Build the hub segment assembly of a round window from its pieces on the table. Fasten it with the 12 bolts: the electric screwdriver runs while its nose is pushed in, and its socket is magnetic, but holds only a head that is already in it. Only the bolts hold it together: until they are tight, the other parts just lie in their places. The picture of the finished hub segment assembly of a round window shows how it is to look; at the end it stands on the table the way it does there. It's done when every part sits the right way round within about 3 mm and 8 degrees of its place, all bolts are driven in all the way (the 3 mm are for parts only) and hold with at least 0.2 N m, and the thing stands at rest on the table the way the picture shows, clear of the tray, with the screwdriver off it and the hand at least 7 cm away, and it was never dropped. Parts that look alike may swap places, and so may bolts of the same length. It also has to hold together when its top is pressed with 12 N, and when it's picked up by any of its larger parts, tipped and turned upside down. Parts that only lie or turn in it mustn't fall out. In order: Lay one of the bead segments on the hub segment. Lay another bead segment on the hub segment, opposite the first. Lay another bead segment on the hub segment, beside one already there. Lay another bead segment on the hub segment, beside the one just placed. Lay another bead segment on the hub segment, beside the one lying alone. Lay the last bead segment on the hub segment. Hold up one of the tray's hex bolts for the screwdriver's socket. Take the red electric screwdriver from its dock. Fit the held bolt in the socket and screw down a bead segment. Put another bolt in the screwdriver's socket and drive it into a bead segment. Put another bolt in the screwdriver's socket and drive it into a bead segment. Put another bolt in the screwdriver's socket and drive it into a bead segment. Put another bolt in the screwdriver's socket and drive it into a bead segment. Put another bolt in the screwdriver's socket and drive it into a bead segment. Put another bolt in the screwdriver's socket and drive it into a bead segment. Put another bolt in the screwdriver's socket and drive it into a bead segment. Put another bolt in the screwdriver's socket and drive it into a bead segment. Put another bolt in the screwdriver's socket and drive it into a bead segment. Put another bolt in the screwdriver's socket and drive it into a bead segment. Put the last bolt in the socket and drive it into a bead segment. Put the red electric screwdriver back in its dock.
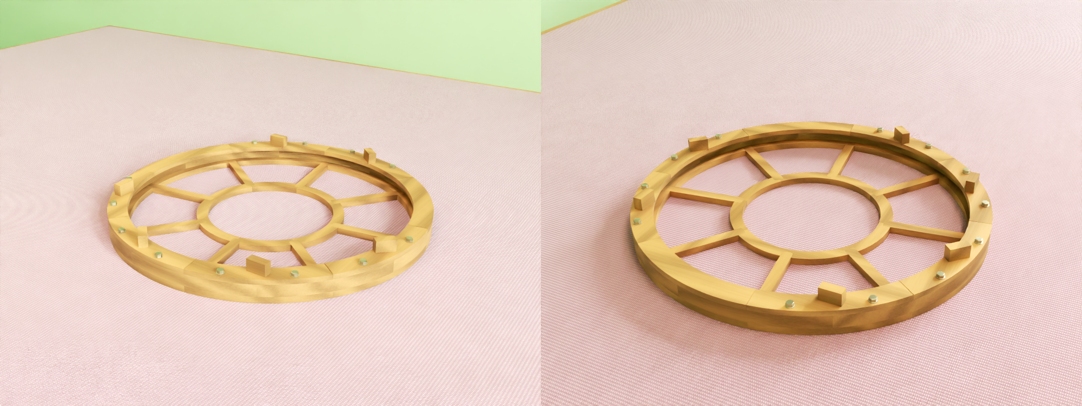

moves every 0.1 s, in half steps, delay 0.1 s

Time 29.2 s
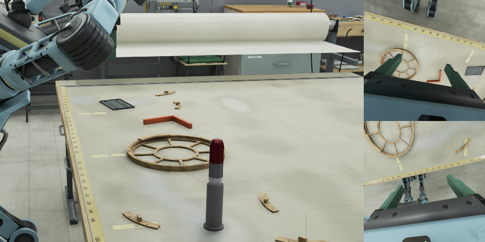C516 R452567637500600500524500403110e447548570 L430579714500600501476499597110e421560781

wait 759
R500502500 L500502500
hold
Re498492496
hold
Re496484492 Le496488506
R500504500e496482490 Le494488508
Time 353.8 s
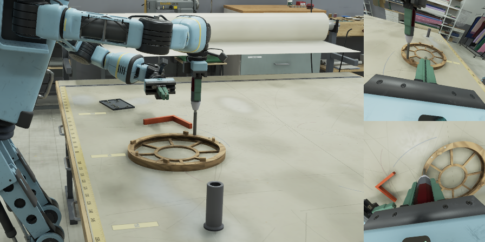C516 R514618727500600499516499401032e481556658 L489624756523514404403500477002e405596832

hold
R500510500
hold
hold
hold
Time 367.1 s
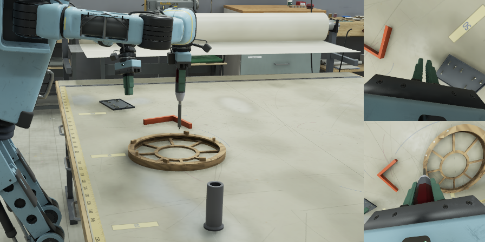C516 R501611730500600500516500401032e482553656 L450637817506596474434524571009e377563858

L453540566536532505500
L468542547522520505500
L483538525512512502500
L492528510
L498514502
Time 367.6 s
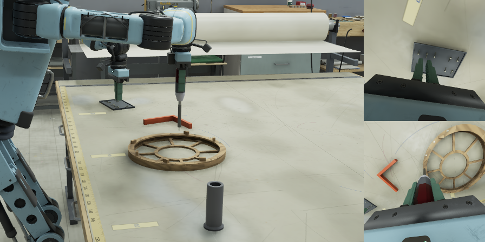C516 R501611730500600499516500401032e482553656 L439647833500600500455499589009e373563859

hold
hold
hold
hold
hold
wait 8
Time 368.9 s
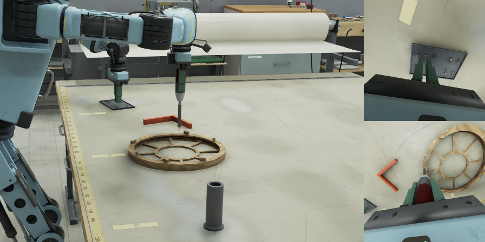C516 R501611730500600499516500401032e482553656 L439649833500600501455499589009e373564859

hold
hold
hold
hold
hold
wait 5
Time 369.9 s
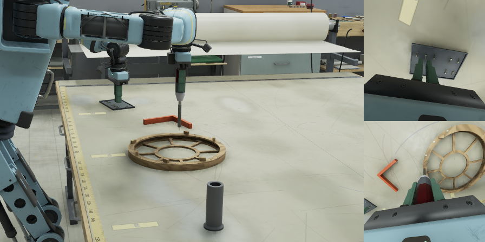C516 R501611730500600499516500401032e482553656 L439649833500600501455499589009e373564859

hold
hold
hold
hold
hold
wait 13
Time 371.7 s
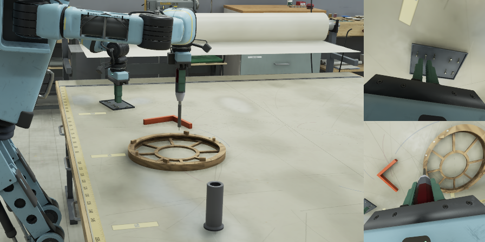C516 R501611730500600499516500401032e482553656 L439649833500600501455499589009e373564859

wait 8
L500502500500498500500
R498504502 L500508500500494500500
R498510504 L500514502500490500500
R498510502 L498516502
R498506500 L498516500
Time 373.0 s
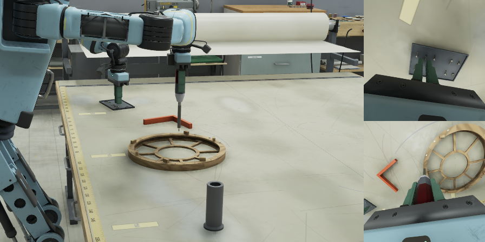C516 R501612731500600499516500401032e482554656 L439651833500600501452499588009e373564858

R498504500 L498512500
L500510500
L500508500
R498498500 L500508500
L500504500500498500500
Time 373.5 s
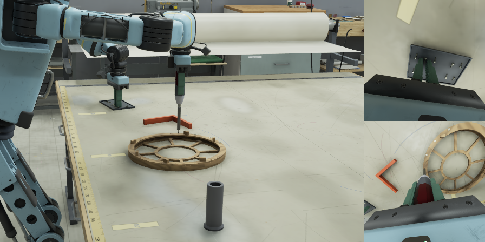C516 R501614731500600499516499401032e482554656 L438654833500600501451499587009e374566858

hold
hold
L500504500500500500491
R502498500
hold
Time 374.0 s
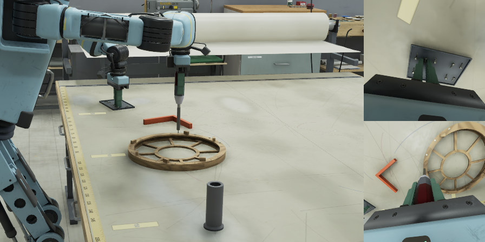C516 R500614730500600499516500401032e482554656 L439654833500600500450500587002e374566858

hold
hold
R498498500
hold
R498500500
hold
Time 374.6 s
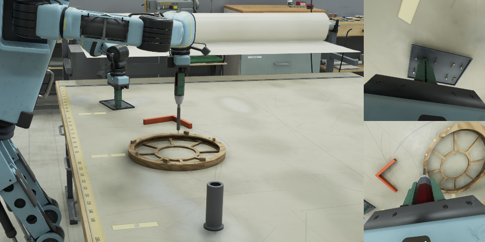C516 R500614730500600500516500401032e482554656 L439654833500600500450500587002e374566858

R500500502
hold
hold
hold
R500502500
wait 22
R500500502
R502496500
hold
hold
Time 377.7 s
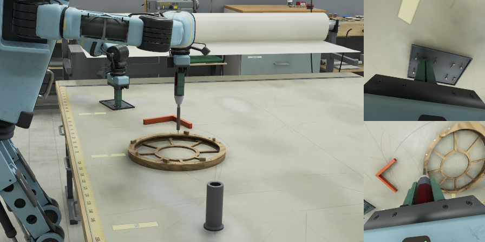C516 R500614730500600499516499401032e482554656 L439654833500600500450500587002e374566858

R500498502
hold
R500500502
hold
R500500500
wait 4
R498500502
R500500502
hold
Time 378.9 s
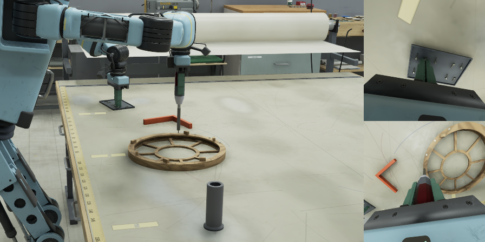C516 R500614730500600500516500401032e482554656 L439654833500600500450500587002e374566858

R500500500
hold
R500500500
R500500500
hold
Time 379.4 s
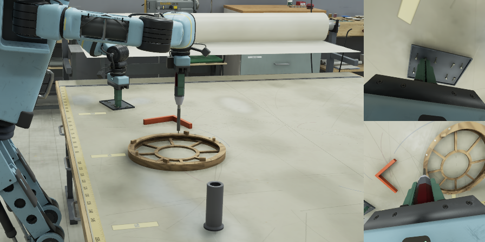C516 R500614730500600499516500401032e482555656 L439654833500600500450500587002e374566858

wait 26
R500506500 L498494502
R500512500 L500484502
R498514500 L506474496496496500500
R498512500 L510466488492492500500
R500512500 L515460479486488497500
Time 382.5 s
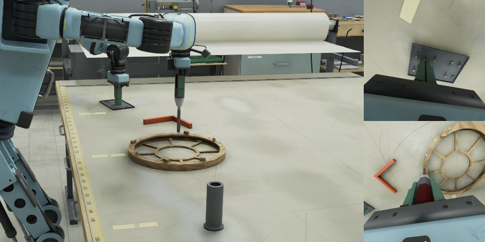C516 R500616731500600499516499401032e481555656 L439651833500600500449500586002e373564858

R500512502 L519456471480484497500
L528458459474478497500e508488502
R500510500 L536466449470474499500
L538472444468474499500
R500510500502500500500 L540474444468472501500
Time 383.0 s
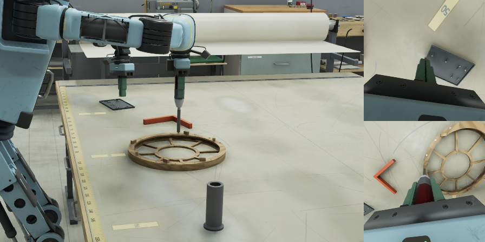C516 R500617731500600499516499401032e482556657 L445640823504598481436517575002e374562859

L542476444466472503500
L542478444464472502500
R500510500 L542484444462472504500
L540488442462472506500
L540488442462474508500
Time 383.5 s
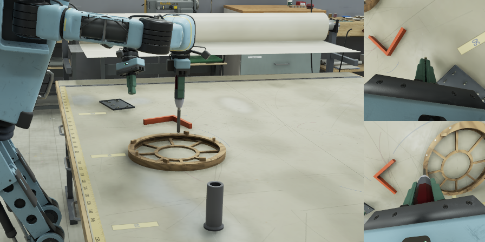C516 R500617731500600499516499401032e482556657 L456634808510587453419535547002e380566857

R500510500 L538486446462476510500
L538486448462476510500
L538486446461478512500
L538486444461480514500e529528481
L538486444461480516500
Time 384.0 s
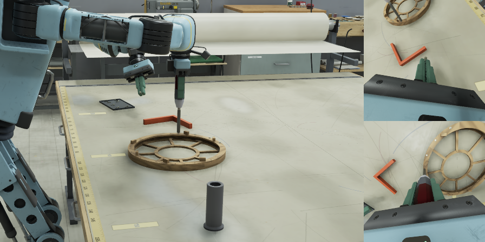C516 R500617731500600499516499401032e482556656 L466631793516567428408537514002e386573854

R500510500 L540488444461482516500
L540488444461484516500
L540486444461486516500
R500510500 L538486444463488518500
L536488445465490519500
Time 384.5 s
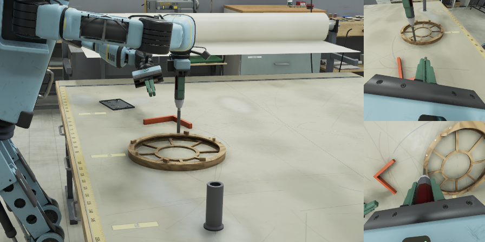C516 R500617731500600499516499401032e481556656 L477627778520541411403522488002e394583847

L536490447467492517500
L534492447471494515500
L530494449475496513500
R498510500 L524496457484496507500
R498512500 L517500465e519508483
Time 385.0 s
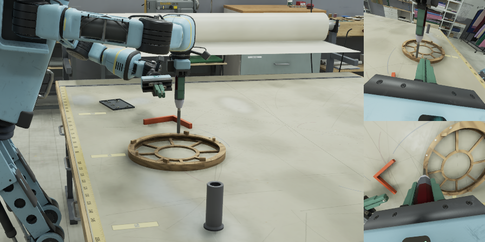C516 R500617731500600499516499401032e481556656 L486624763522517404402502478002e403593836

L511502472
L509502478500500500500
R500510500 L505502484
L504502488
hold
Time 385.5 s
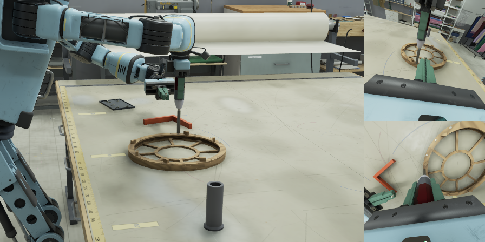C516 R500618730500600499516499401032e481556656 L489625756523515404403500477002e406595832

hold
hold
L500500500
hold
hold
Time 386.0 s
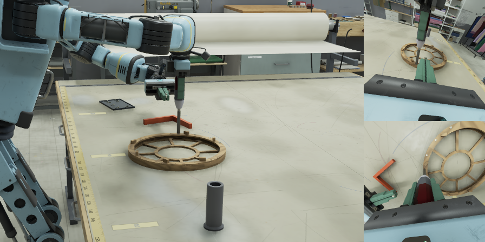C516 R500618730500600499516499401032e481556656 L489625755523515404403500477002e406595832

hold
hold
hold
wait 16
R498506498502500498500
R492502494506500494500
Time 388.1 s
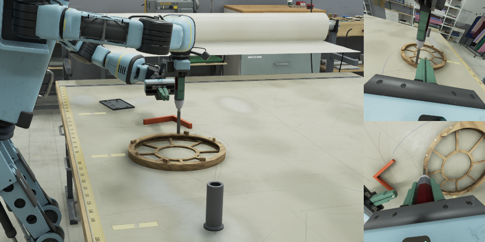C516 R500618730500600499516499401032e481556656 L489625755523515404403500477002e406595832

R485500487511500486500
R475502481517500479500
R467506475523500473500
R465510473525500471500
R467514473523500473500
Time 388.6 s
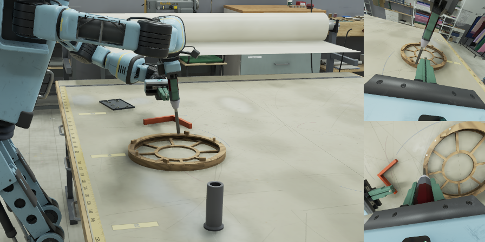C516 R495617727516598512517509402032e480557644 L489625755523515404403500477002e406595832

R469514475519500477500
R475508481515500485500
R483496487
R490474500
R493446514496500506500e511462518
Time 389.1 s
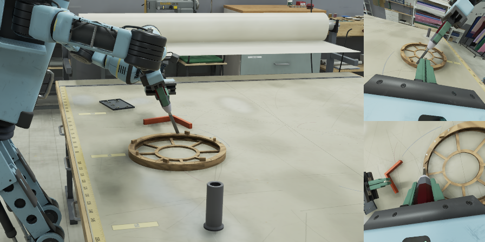C516 R488619721534590527520522404032e477561630 L489625755523515404403500477002e406595832

R493430530492500510500
R498426548487500515500
R503430560483500519500
R505432566483500521500
R505434568483498521500
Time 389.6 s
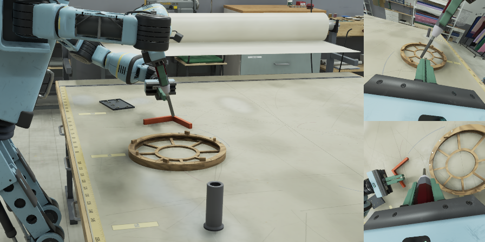C516 R488603730524595519517515403032e481550643 L489625755523515404403500477002e406595832

R507434568483498521500
R507436566485500519500
R507444562485502517500
R506454556489500514500
R504470550494500508500
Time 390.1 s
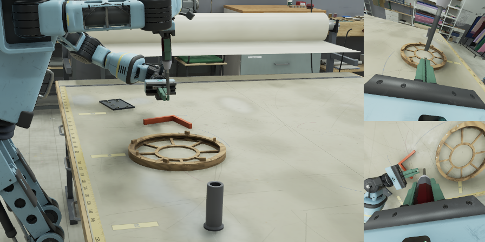C516 R489586748504600503516503401032e481540670 L489625755523515404403500477002e406595832

R504488536496500504500
R503502518
R502508504
hold
hold
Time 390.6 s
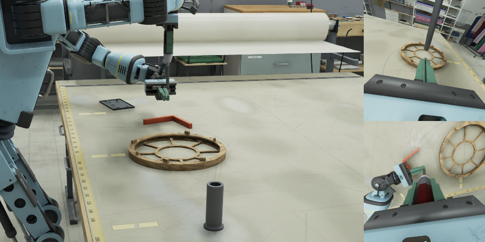C516 R490583756500600500516500401032e478538680 L489625755523515404403500477002e406595832

hold
hold
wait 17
R498502500
R492510500
R490516498
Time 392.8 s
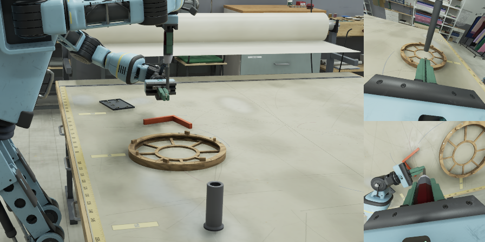C516 R490584756500600500516500401032e478538680 L489625755523515404403500477002e406595832

R494516498
R498514500
R500510500
R500506500500518500500
R500502498500562500500
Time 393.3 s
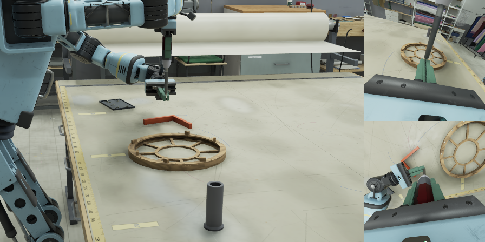C516 R489588756500600500515500401032e478541680 L489625755523515404403500477002e406595832

R500500500500600500500
R500500500500616500500 L500498500498500500500
R500500502500618500500
R498500500500618500500
R498500498500582500500
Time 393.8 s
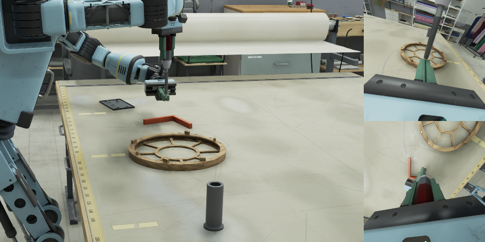C516 R489588756500600500429500430032e478541680 L489625755523514404403500477002e406595832

R500500498500492500500
R500500498500416500500
R500500500500386500500
R500502500500382500500
R500502502500382500500
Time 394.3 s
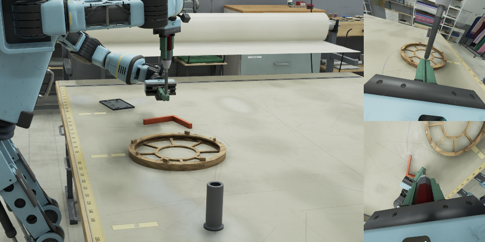C516 R489588755500600500460500408032e478541679 L489625755523515404403500477002e406595832

R500502502500400500500
R500502500500446500500
R500502500500484500500
R500502500500498500500
hold
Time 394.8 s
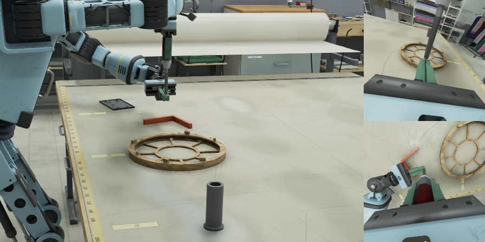C516 R489589756500600500516500401032e478541680 L489625755523515404403500477002e406595832

L500496500
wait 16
R500500500500530500500
R500498500500578500500
R500498500500610500500
R500500500500618500500
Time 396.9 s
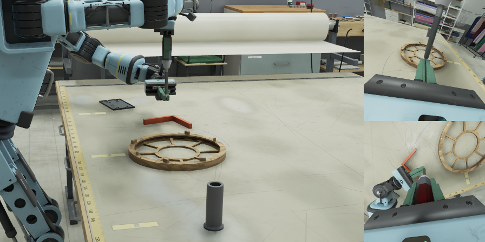C516 R489588756500600500491500400032e478541680 L489625755523515404403500477002e407595832

R500502500500618500500
R498502500500616500500
R498500500502556500500
R500500500502464500500
R500500498500402500500
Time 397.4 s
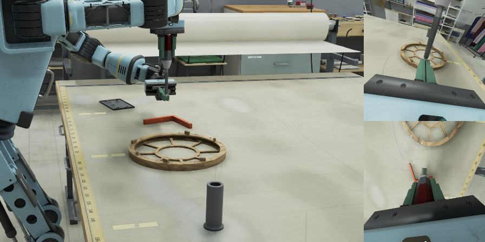C516 R489588755500600500415500447032e478541680 L489625755523514404403500477001e406595832

R500500500500384500500
R502498500500382500500
R502498500500384500500
R500498500500414500500
R500498500500460500500
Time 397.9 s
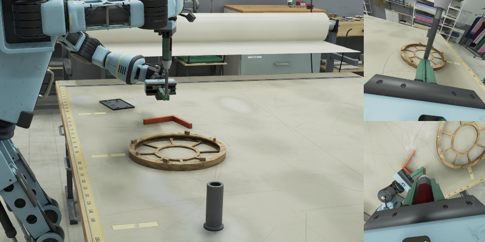C516 R489589755500600500498500400032e478541679 L489625755523514404403500477001e406595832

hold
R500498500500498500500
hold
hold
hold
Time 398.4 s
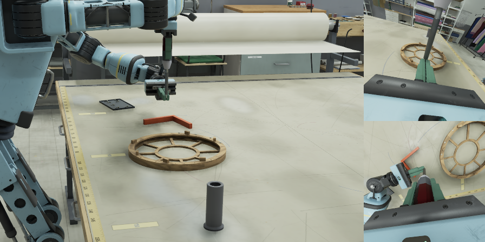C516 R489589755500600500517500401032e478542679 L489625755523514404403500477001e406595832

R500498500
hold
hold
hold
hold
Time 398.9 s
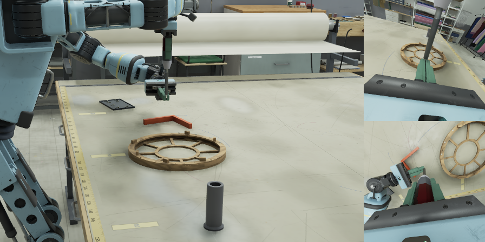C516 R489589755500600500516500401032e478542679 L489625755523514404403500477001e406595832

hold
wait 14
L500500500500500500514
L500500500500500500510
hold
hold
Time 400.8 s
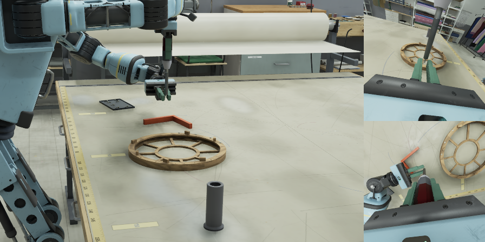C516 R489589755500600500516500401032e478542679 L489625755523514404403500477012e406595832

hold
R500494500 L498500508
R498490496 L493498520502500502500
R491486482 L482498537506498510500
R481486465 L470500553509496520503
R470500443 L455508572516492539500
